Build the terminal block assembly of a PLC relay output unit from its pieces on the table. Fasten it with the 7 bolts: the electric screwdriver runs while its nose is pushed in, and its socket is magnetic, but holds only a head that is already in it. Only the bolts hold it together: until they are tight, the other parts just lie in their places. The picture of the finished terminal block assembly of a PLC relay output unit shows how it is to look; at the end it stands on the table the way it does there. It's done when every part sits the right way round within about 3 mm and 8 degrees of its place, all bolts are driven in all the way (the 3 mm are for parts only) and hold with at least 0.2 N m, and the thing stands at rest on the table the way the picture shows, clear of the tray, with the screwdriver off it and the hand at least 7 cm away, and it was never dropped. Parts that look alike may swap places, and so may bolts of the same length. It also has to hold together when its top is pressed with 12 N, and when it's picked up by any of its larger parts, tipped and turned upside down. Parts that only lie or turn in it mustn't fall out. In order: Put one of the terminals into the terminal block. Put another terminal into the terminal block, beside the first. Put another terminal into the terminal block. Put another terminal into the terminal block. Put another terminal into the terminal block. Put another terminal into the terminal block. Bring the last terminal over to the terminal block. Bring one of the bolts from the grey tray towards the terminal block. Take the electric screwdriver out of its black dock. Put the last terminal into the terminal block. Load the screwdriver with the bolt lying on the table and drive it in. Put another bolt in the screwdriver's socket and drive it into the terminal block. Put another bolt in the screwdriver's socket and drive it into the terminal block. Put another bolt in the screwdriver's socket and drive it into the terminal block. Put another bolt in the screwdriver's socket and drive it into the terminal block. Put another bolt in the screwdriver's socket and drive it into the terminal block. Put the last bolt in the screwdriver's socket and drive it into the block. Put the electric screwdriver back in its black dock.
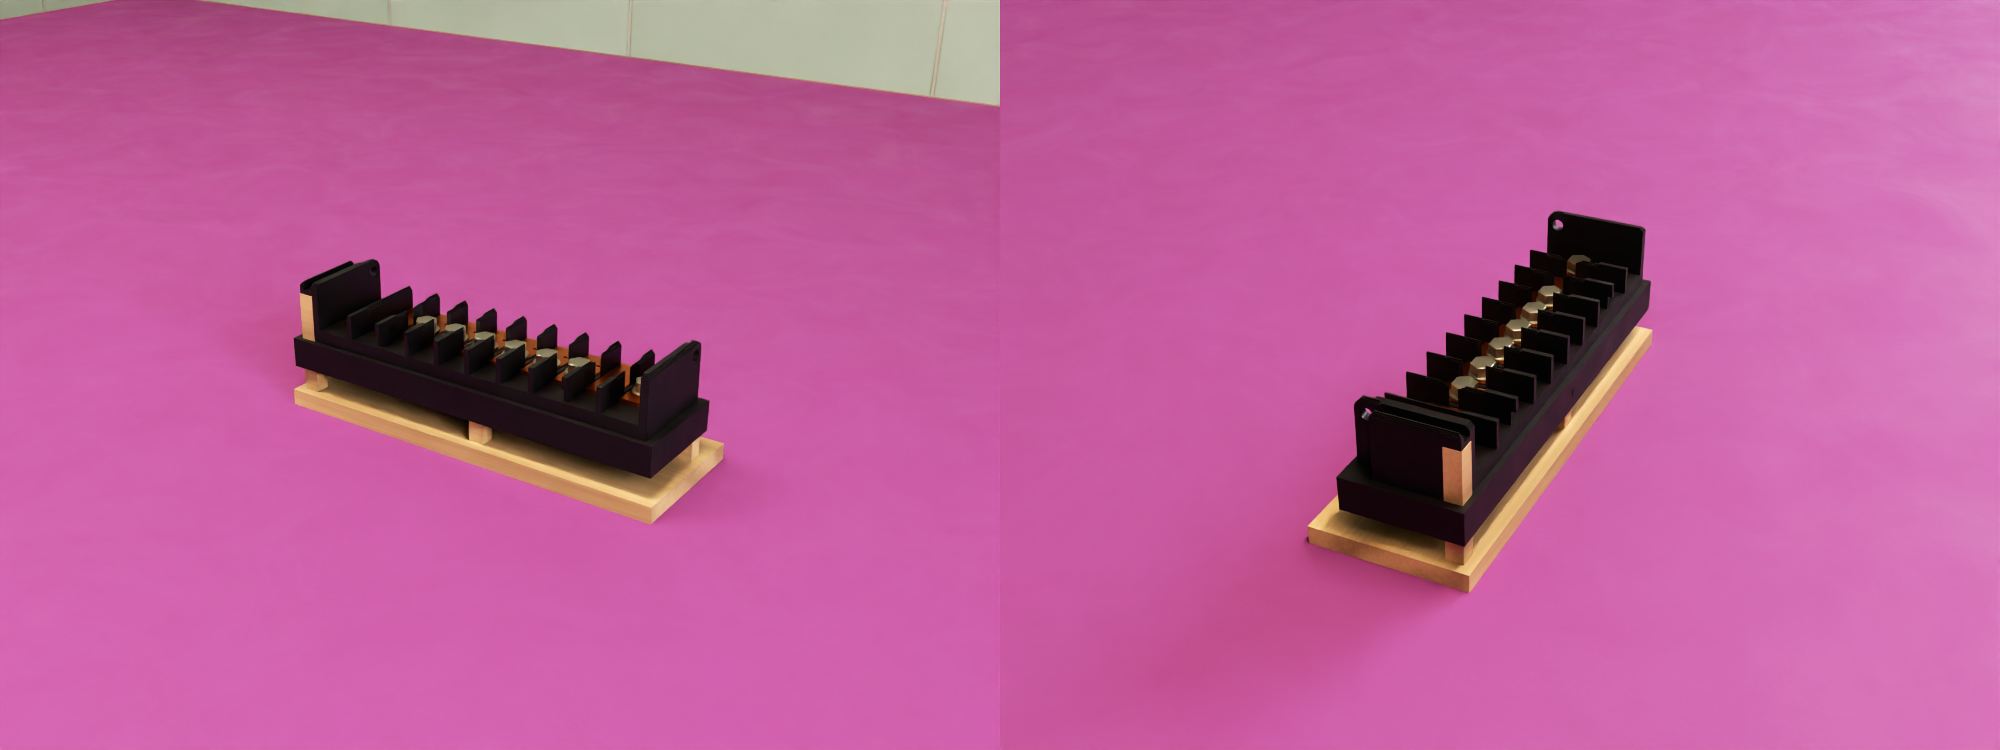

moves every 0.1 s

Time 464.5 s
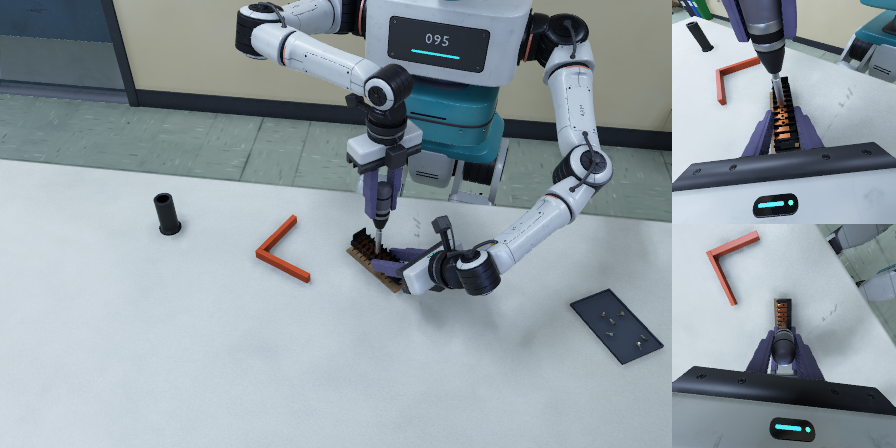C544 R516706466498600503584500555035e460637518 L520731467448559562576498565038e609683472

R498502500
R499502499
R500502499
R501502500
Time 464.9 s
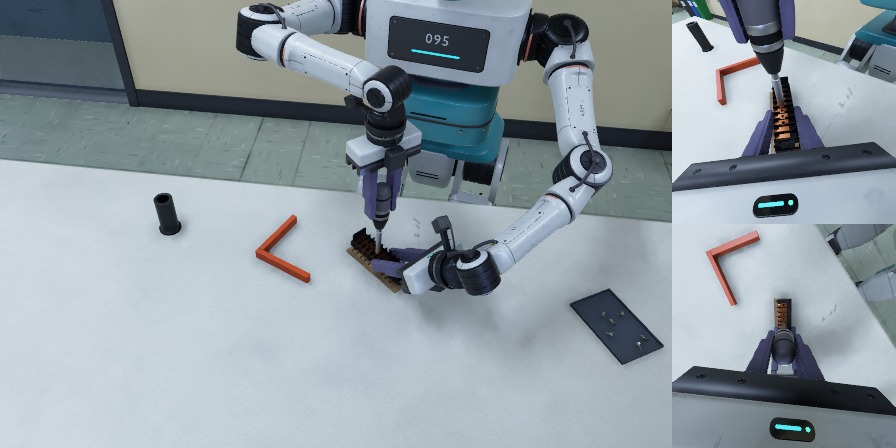C544 R516707466498600504584500555035e461637518 L520731467448559562576498565038e609683472

R501503501
R501504501
R501505500
R500505500
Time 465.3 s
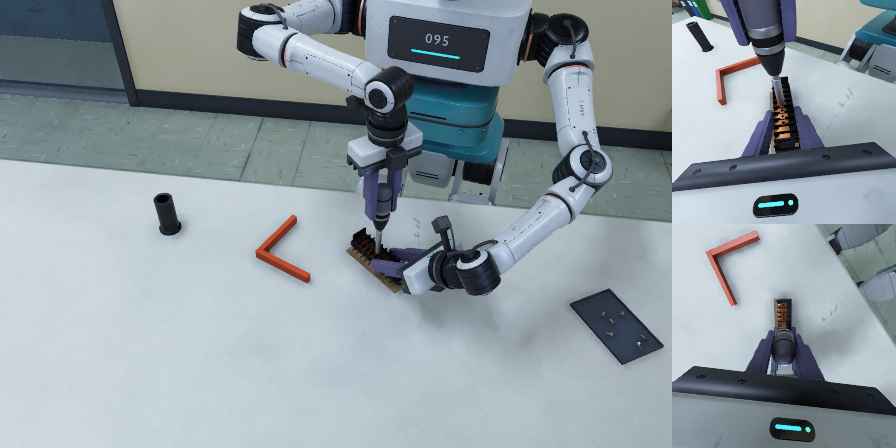C544 R516707466497600504584500555035e461638518 L520731467448559562576498565038e609683472

hold
hold
R500505500
hold
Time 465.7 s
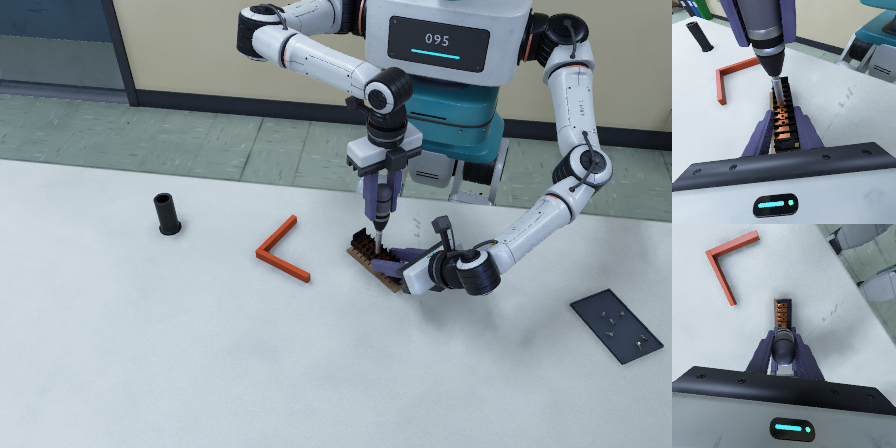C544 R516707466497600504584500555035e461638518 L520731467448559562576498565038e609683472

hold
hold
R500505500
hold
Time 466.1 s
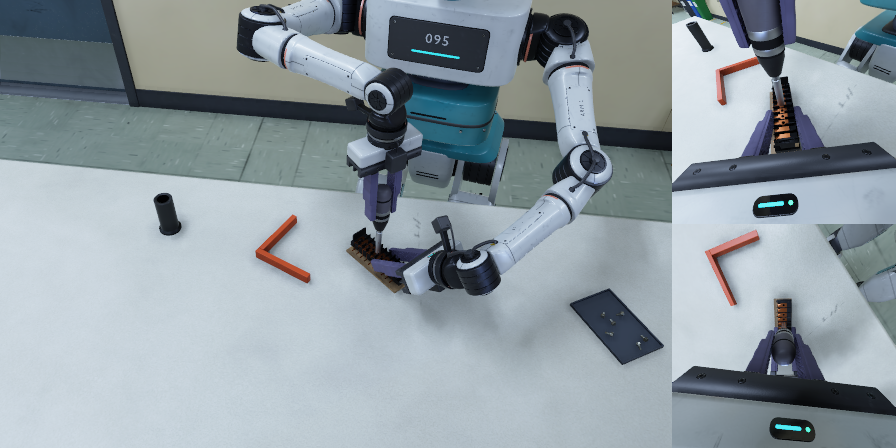C544 R516708466497600504584500555035e461638518 L520731467448559562576498565038e609683472

R501504500
R501504500
R501505500
hold
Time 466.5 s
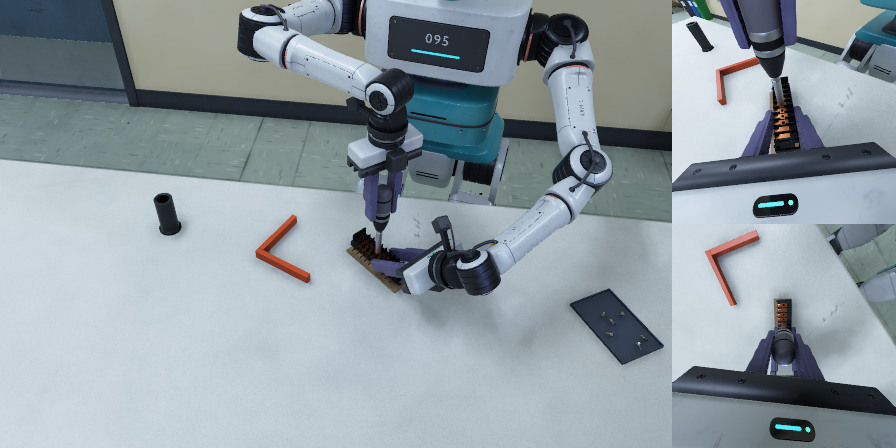C544 R516708466497600504584500555035e461638518 L520731467448559562576498565038e609683472

R500505500
L500501500
R500505500 L500502499499500499500
hold
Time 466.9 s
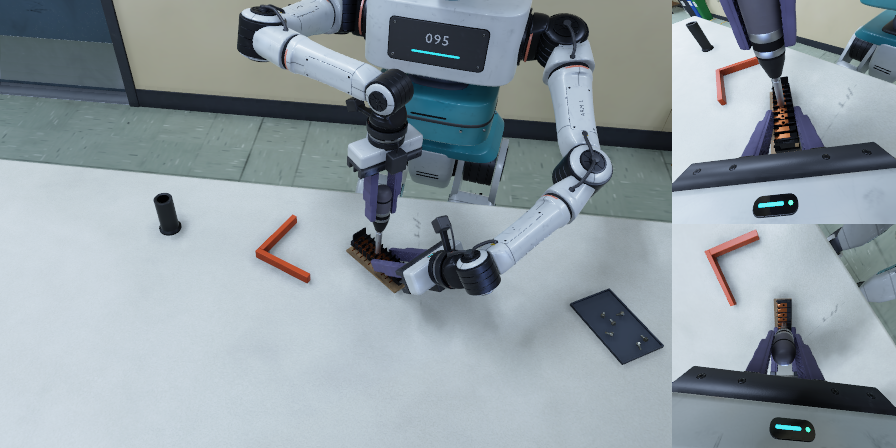C544 R516708466497600504584500555035e461638518 L520731467448559562576498565038e609683472

R500505500
hold
hold
R500505501
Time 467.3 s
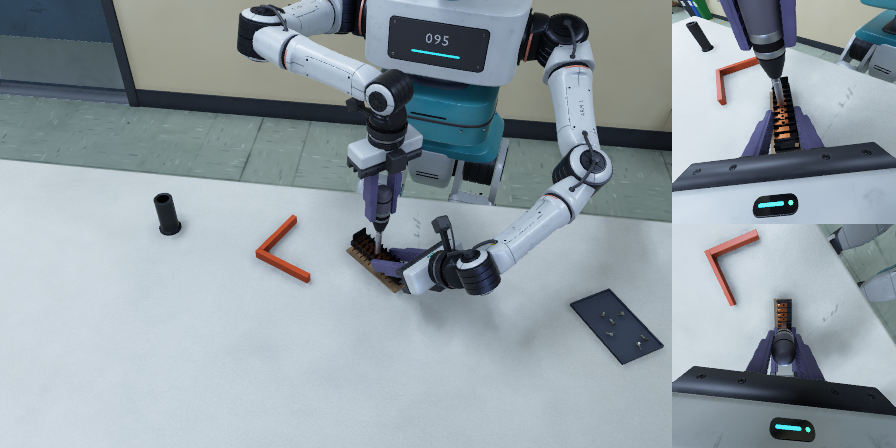C544 R516708466497600504584500555035e461638518 L520731467448559562576498565038e609683472

hold
hold
hold
hold
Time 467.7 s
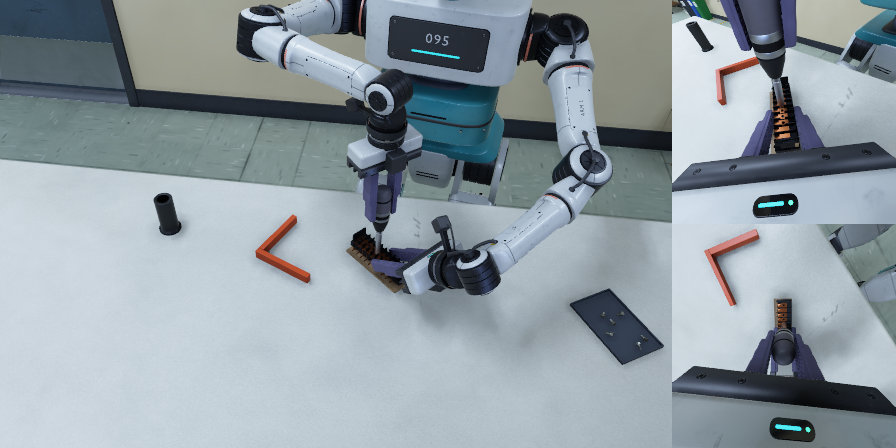C544 R516708466497600503584501555035e461638518 L520731467448559562576498565038e609683472

hold
hold
hold
hold
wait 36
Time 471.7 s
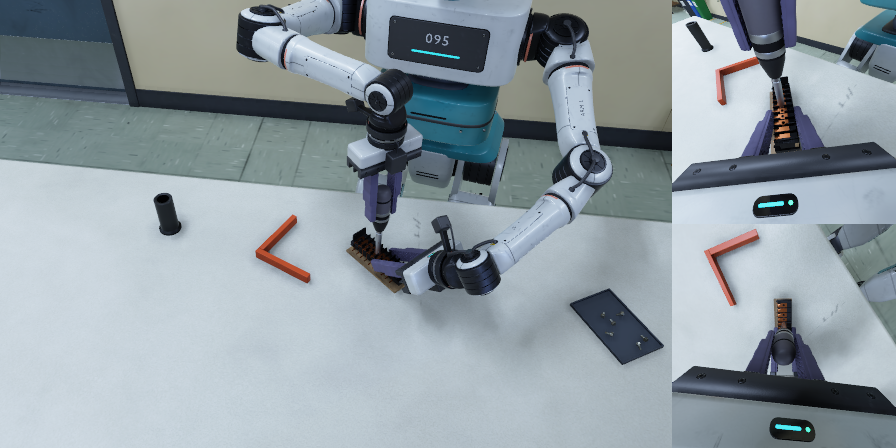C544 R516708466497600503584501555035e461638518 L520731467448559562576498565038e609683472

hold
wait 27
R501503500
R501501500
R500498501
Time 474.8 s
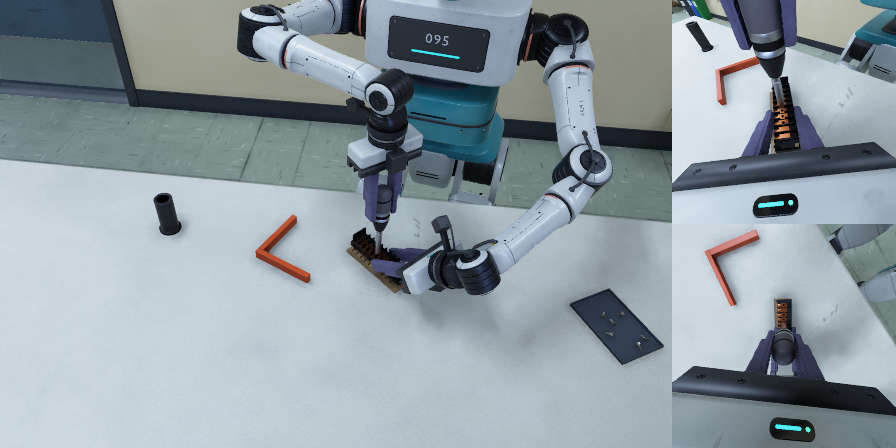C544 R516708466497600504584501555035e461638518 L520731467448559562576498565038e609683472

R500496501
R500495501
R501492501
R501490500
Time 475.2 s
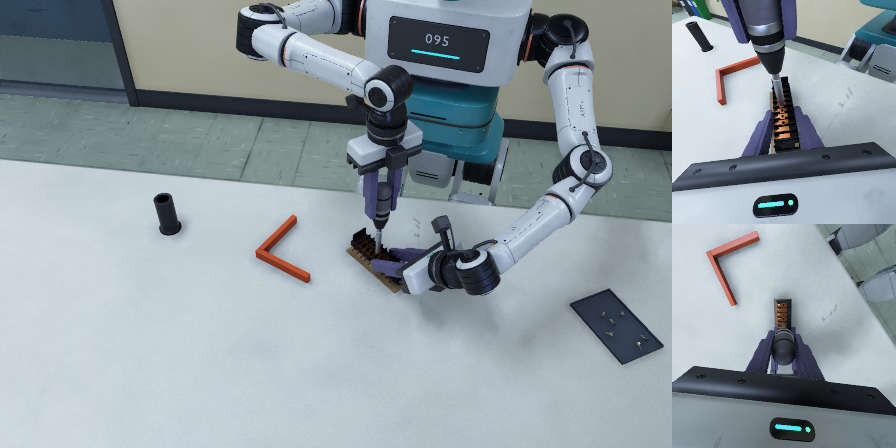C544 R516706466497600504584500555035e461637518 L520731467448559562576498565038e609683472

R500491499
R500493499
R500495500 L500502499499500499526
R500498500
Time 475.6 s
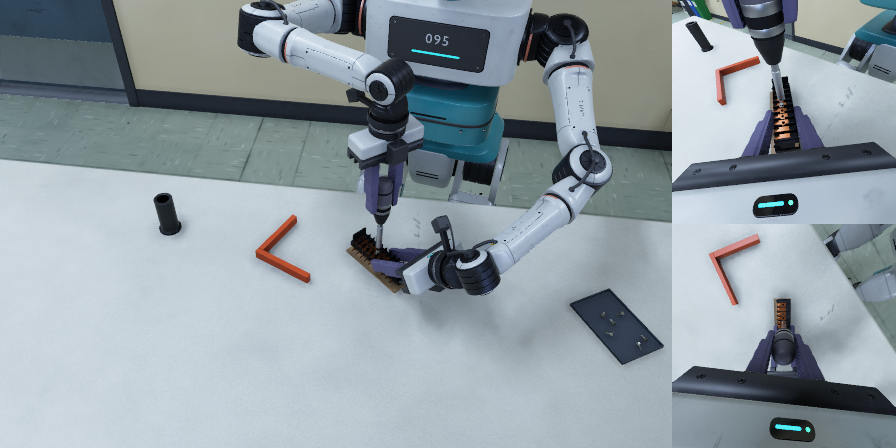C544 R517703466497600504584500555035e461636518 L520731467449559562576498565038e609683472

hold
hold
hold
hold
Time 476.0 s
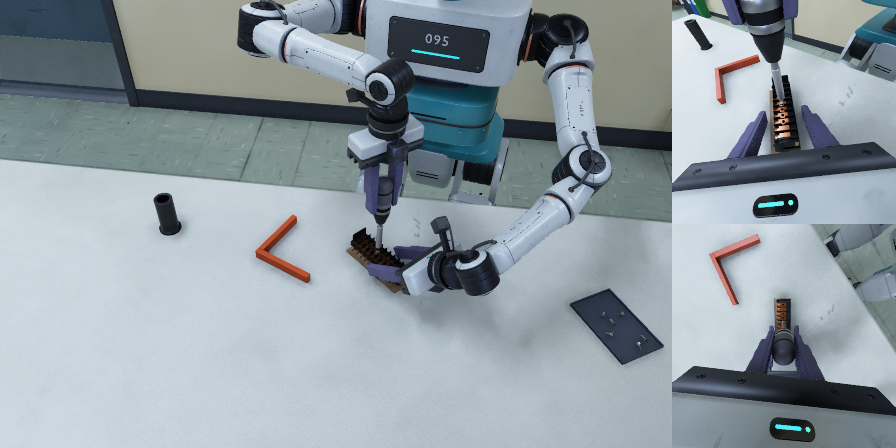C544 R516703466497600504584500555035e461636518 L520732467449560562576498565064e609683472

R500498500
R500495500 L502497498
R500490498 L504492495
R497484493 L507485492
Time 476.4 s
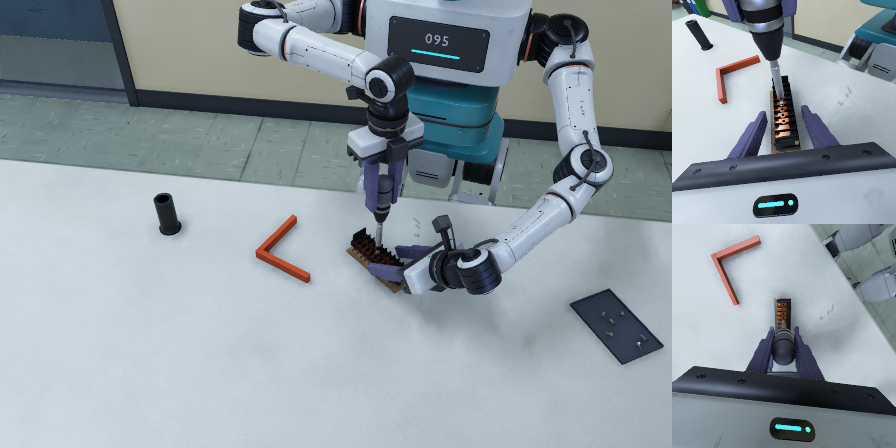C544 R516701466497600504584500555035e462635518 L521730466449560561576498565064e609682472

R494480487 L511480489501499498500
R489476479 L518477487502497494500
R486475472 L526477487502494489460
R485477468 L536479487503490483460
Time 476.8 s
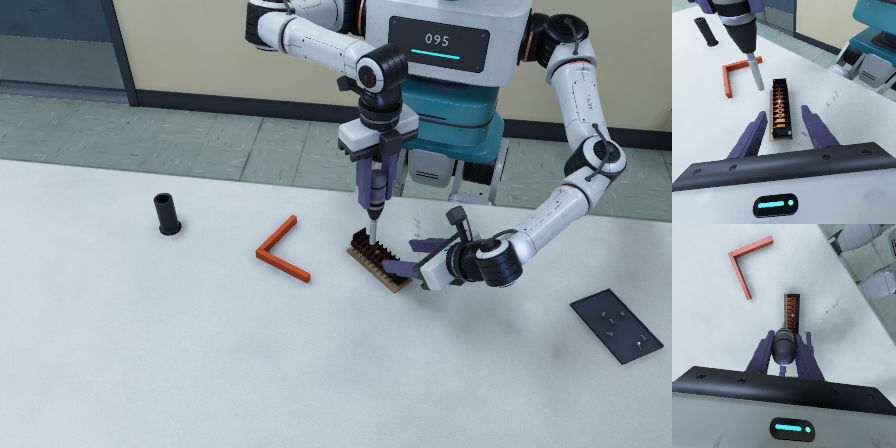C544 R513693458498600505584500555035e467632517 L527721461451562561573492568064e614676470

R486480469 L543482488505486478460
R488485477499500500500 L548487489505483475500
R492490485 L551492489504482473460
R496494492 L553497489503481473474
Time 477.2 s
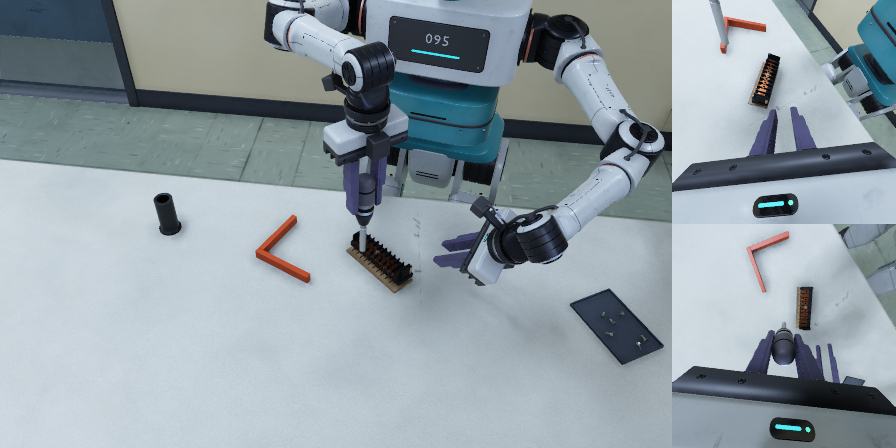C544 R507685447498600505584499555035e475631514 L545715455461574554548466581025e628667470

L553501488502480474500e525480504
L553503487501479474500
L553504486500478475500
L552503486499477476500
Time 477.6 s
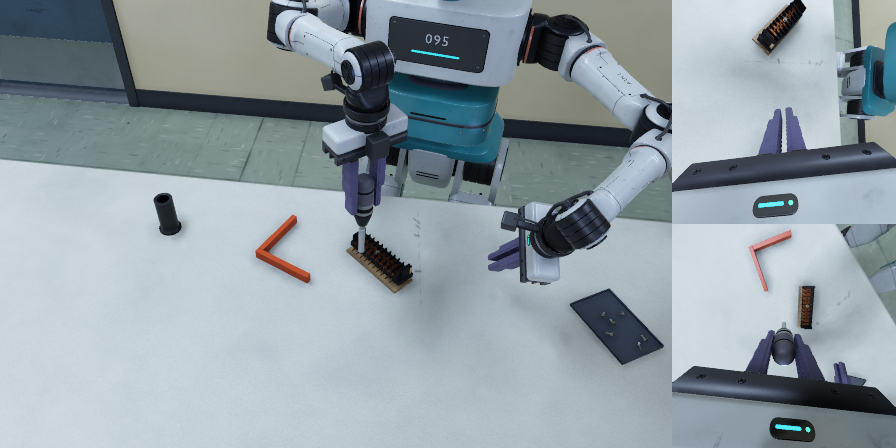C544 R506684446498600504584500555035e476631514 L570717448479587545497453588008e639659473

L553502486498476476500
L554501488496476476500
L555501489495476478500
L555502488494475479500
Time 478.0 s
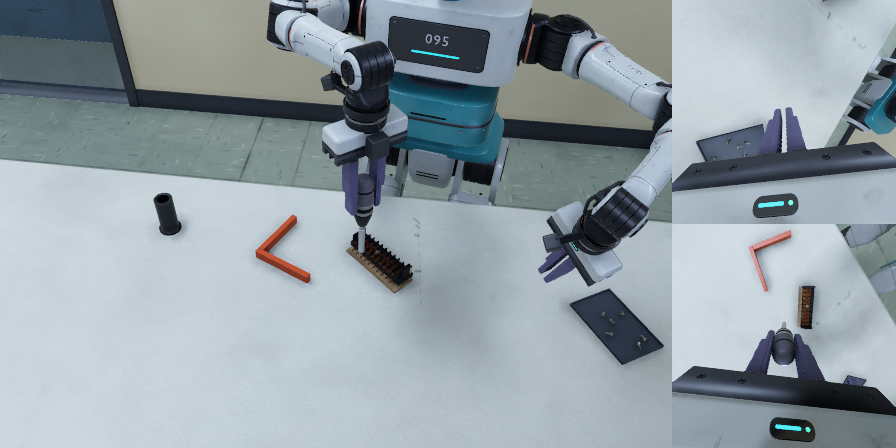C544 R506684446498600504584500555035e476631514 L594719441495593535450467580008e648654477

L553503488493475479500
L549506489493477481500e515493510
L544510490493480485500
L533513492494485489500
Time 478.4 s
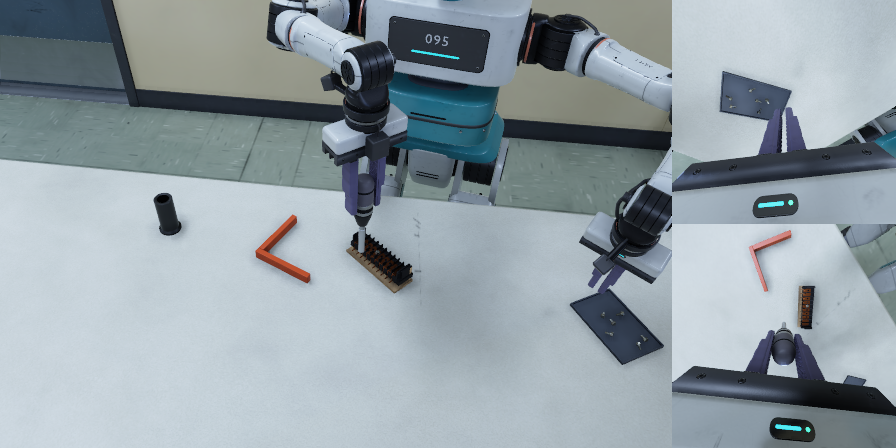C544 R506684446498600504584500555035e476631514 L616722434511596526419493558008e656652481

L521513495495490492500
L510512498
L502510499499499499500
L500506500
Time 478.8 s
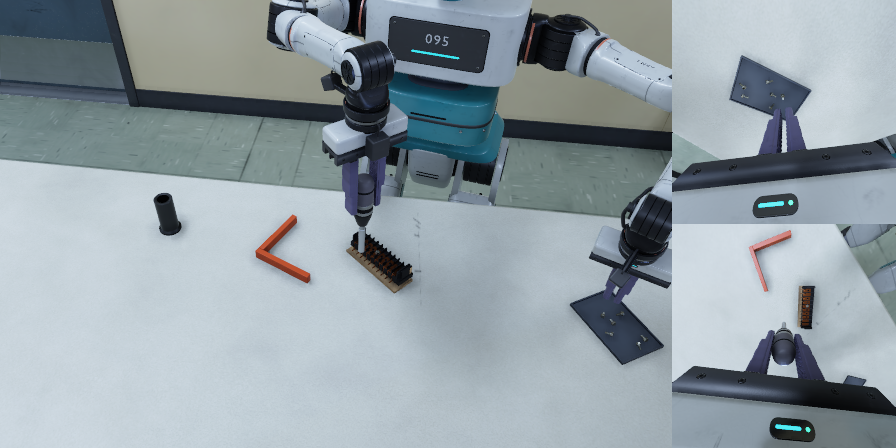C544 R506684446498600504584500555035e476631514 L622728433515596523413501550008e657654482

L500503500
hold
hold
hold
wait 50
